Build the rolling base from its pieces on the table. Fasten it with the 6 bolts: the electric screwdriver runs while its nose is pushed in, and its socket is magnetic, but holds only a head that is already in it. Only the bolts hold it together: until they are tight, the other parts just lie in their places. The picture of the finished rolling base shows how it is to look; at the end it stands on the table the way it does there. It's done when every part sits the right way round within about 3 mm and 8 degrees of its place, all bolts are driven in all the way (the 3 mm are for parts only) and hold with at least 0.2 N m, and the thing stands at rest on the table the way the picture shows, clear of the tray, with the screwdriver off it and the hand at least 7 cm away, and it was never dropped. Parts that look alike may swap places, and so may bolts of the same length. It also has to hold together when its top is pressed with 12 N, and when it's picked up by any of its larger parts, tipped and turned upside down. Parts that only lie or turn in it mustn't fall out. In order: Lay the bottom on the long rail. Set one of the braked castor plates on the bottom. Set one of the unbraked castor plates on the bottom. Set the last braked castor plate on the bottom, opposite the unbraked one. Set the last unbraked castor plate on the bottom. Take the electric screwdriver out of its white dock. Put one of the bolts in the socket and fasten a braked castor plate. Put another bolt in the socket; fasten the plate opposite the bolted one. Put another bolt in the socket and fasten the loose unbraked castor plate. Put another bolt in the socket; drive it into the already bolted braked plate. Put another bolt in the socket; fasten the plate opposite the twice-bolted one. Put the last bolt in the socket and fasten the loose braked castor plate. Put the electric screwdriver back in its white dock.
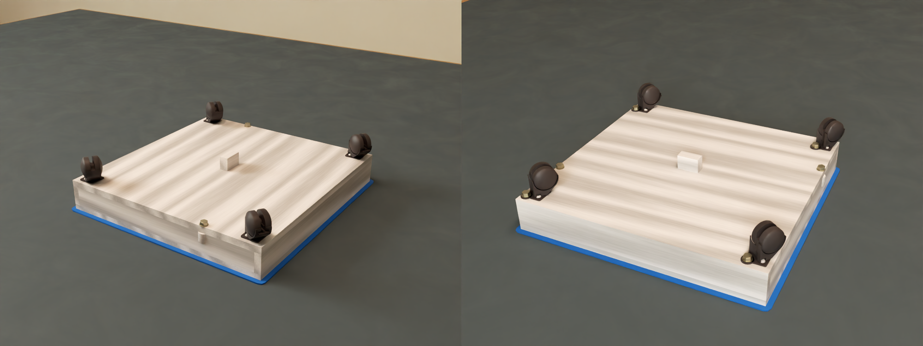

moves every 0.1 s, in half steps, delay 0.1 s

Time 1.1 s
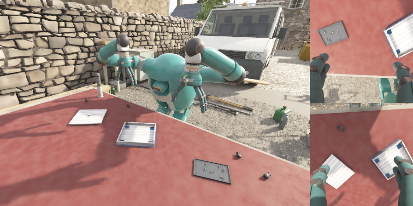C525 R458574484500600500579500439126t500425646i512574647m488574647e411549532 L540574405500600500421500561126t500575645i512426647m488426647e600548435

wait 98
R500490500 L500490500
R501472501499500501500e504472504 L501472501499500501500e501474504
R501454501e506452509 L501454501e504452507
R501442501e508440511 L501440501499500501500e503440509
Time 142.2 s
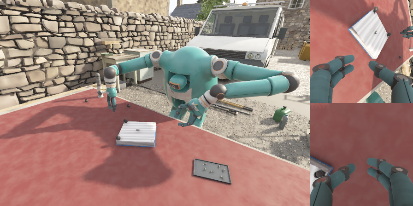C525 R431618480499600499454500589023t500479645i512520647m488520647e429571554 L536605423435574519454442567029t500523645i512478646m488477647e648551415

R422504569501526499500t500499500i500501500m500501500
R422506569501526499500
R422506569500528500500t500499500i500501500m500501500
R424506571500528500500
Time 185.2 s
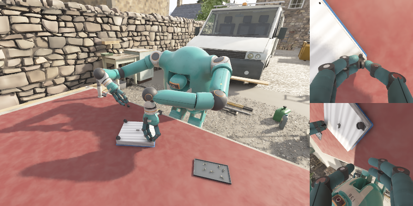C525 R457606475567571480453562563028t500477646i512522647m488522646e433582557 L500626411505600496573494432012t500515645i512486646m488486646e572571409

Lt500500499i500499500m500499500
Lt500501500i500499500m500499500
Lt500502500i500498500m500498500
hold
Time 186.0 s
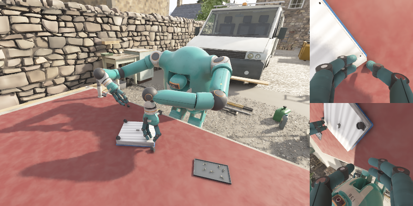C525 R457606475567571480453562563028t500477646i512522647m488522646e433582557 L500626411505600496573494432023t500521645i512480646m488480646e572571409

hold
L500496500
L500488500
L500476500
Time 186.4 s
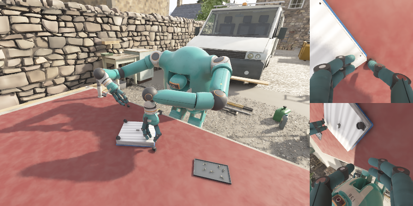C525 R457606475567571480453562563028t500477646i512522647m488522646e433582557 L500625411505600496573494432025t500522645i512479646m488479646e572571409

L501468501
L501470501
L500478500
L499486499
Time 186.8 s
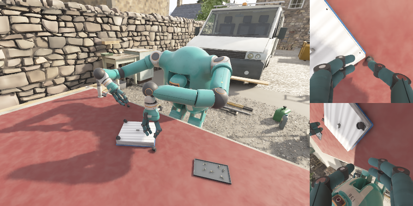C525 R457605475567571480453562563028t500477646i512522647m488522646e433582557 L500619411505600496573494432025t500522645i512479646m488479646e572568408

hold
hold
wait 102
L500498500500504500500
L501490499500516500500
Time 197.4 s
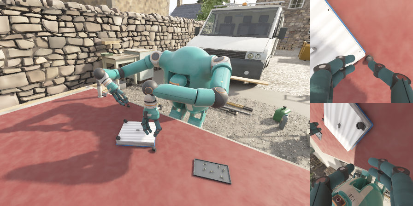C525 R457606475567571480453562563028t500477646i512522647m488522646e433582557 L500618411505600496573494432025t500522645i512479646m488479646e572567408

L501486496501532501500t500501500i500499500m500499500
L503494494503548500500
L503504494504560499500
L502508493504564499500
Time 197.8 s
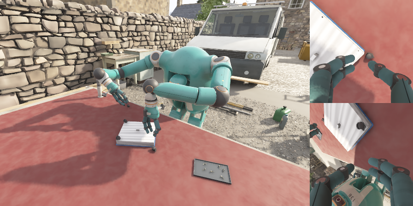C525 R457605475567571480453562563028t500477646i512522647m488522646e433582557 L501617410504600497551495414027t500523645i512479646m488479646e573566407

L503508492503564500500
L503506492503564500500
L503506492503564500500
L503508492501564499500
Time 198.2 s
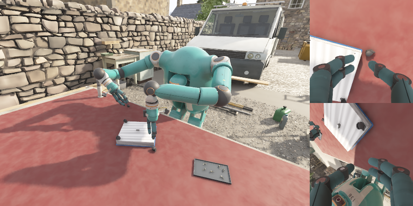C525 R457605475567571480453562563028t500477646i512522647m488522646e433582557 L501618408503600498505498400027t500523645i512478646m488478646e575565407

L503508492501564499500t500501500i500499500m500499500
L502506493503564500500
L503508492503564500500
L503508492503564500500
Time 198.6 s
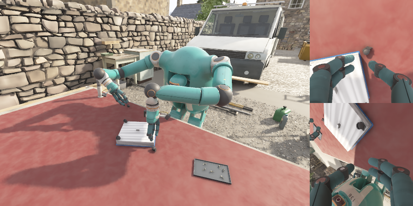C525 R457605475567571480453562563028t500477646i512522647m488522646e433582557 L502620406502600498453500412029t500523645i512478646m488478647e576564406

L503508492503564500500m500499500
L503506492501564501500
L503506492501564501500
L504508493501564501500
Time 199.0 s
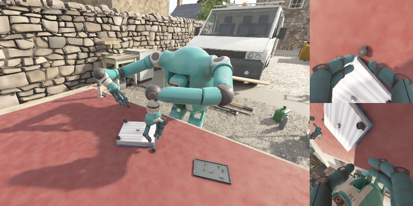C525 R457606475567571480453562563028t500477646i512522647m488522646e433582557 L503621405501600499421500439029t500524645i512478646m488477647e577563406

L504508493501564501500t500501500i500499500
L503510494501560501500
L502514493500550500500
L501522496500528500500
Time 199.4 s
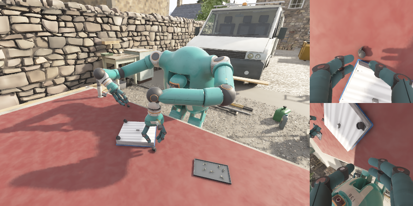C525 R457605475567571480453562563028t500477646i512522647m488522646e433582557 L503624403500600500401500484030t500524645i512477647m488477647e578563405

L500524500500510500500
hold
L500504500
hold
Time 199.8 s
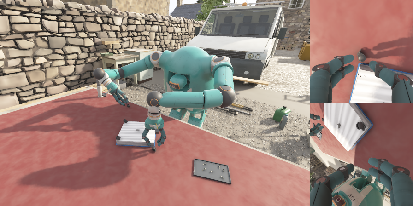C525 R457605475567571480453562563028t500477646i512522647m488522646e433582557 L503627403500600500401500488030t500524645i512477647m488477647e578565406

hold
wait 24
L500504500500502500500
L499512499500504500500
L499520499500504500500
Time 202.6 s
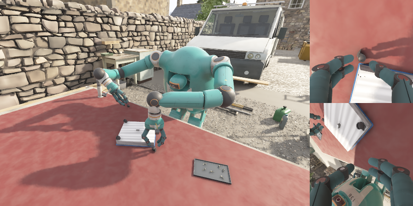C525 R457605475567571480453562563028t500477646i512522647m488522646e433582557 L503629403500600500400500490030t500524645i512477647m488477647e578565406

L500526500
L500526500500502500500
L500520500
L500514500
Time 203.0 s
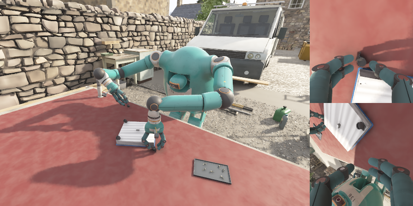C525 R457606475567571480453562563028t500477646i512522647m488522646e433582557 L503634403500600500400500491030t500524645i512477647m488477647e577568406

hold
hold
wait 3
L500502500
hold
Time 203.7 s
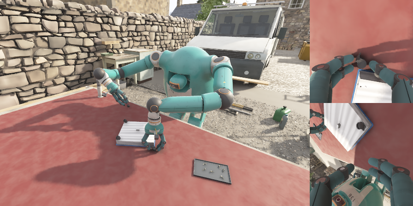C525 R457605475567571480453562563028t500477646i512522647m488522646e433582557 L503634403500600500400500491030t500524645i512477647m488477647e577568407

L500504500
Lt500496500i500505500m500505500
L500502500t500491500i500508500m500508500
Lt500497499i500503499m500503499
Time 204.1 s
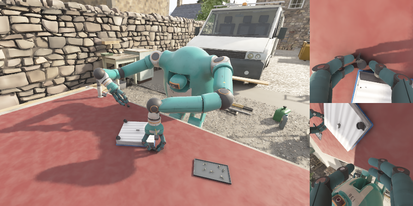C525 R457605475567571480453562563028t500477646i512522647m488522646e433582557 L503635403500600500400500491021t500519645i512481647m488481647e577569407

Lt500493498i500505498m500506498
Lt500491497i500508498m500508498
L500502500
L500502500m500506499
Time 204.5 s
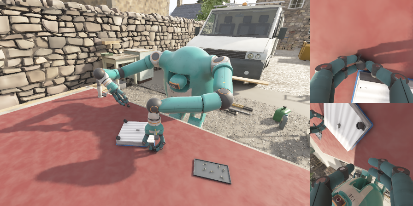C525 R457606475567571480453562563028t500477646i512522647m488522646e433582557 L503635403500600500400500491014t500516644i512484646m488485646e577569407

L500504500i500506498
Lt500493498m500506498
Li500506498
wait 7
L500502500
L500494500
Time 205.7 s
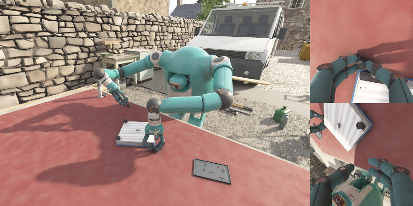C525 R457606475567571480453562563028t500477646i512522647m488522646e433582557 L503635403500600500400500491013t500515644i512484646m488485646e577569407

L500484500
L499468499
L500458500i500507498
L500460500
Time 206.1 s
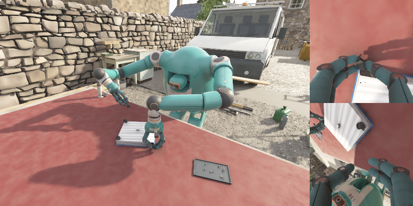C525 R457605475567571480453562563028t500477646i512522647m488522646e433582557 L503629403500600500400500491013t500516645i512484646m488485646e578566406

L500472500
L500486500t500492497
hold
hold
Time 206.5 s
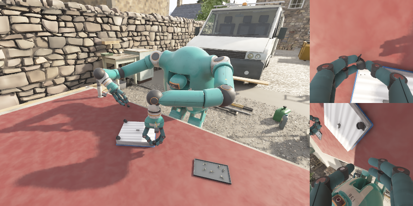C525 R457605475567571480453562563028t500477646i512522647m488522646e433582557 L503625403500600500400500491013t500516645i512485646m488485646e578564405

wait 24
R504500496499498501500 L501498504503500503500
R511498492496498501500 L504496510506500506500
R524498485493498501500 L508490526511502514500
R539498477487496504500t500501500m500499500 L511484543518506524500
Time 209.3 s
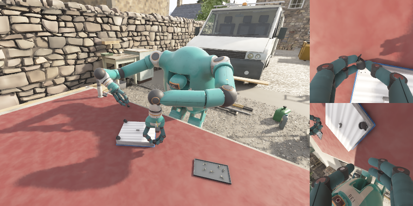C525 R460605473567571479451563560028t500477646i512522647m488522646e434583556 L504624407492600506401493492013t500516645i512485646m488485646e582565405

R556496466481494507500 L516480560525508534500
R567496457477492508500i500499500 L517476575529510542500
R574494450473490509500 L520474584533510546500
R577494448472490511500 L523472587533510549500
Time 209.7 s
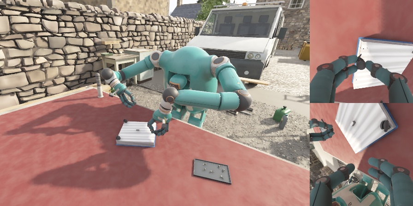C525 R473605464564571471445569547026t500478646i512521647m488521646e436587552 L507619422468591525405468495013t500516645i512485646m488485646e600570403

R580494448472492511500 L520474578530508546500
R580494448473492512500i500499500 L516478565526506539500
R577496448473492512500m500499500 L509484547519504529500
R576498449474492511500 L505490528512504519500
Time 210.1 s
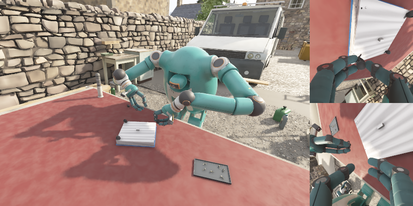C525 R490603453560570461436571529026t500478646i512521647m488521646e439592542 L510613436445573542418444491013t500516645i512485646m488485646e616577407

R564504457481494510500 L504496516507502510500
R549514467487496507500
R533518477
R519516488
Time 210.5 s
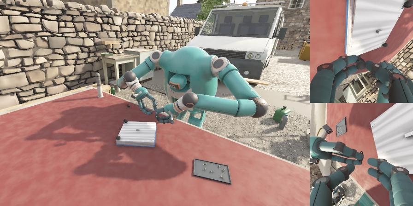C525 R501606445558569456431570519025t500478646i512520647m488520646e444595534 L510613438443569545420440490013t500516645i512485646m488485646e618579408

R509510494
hold
hold
hold
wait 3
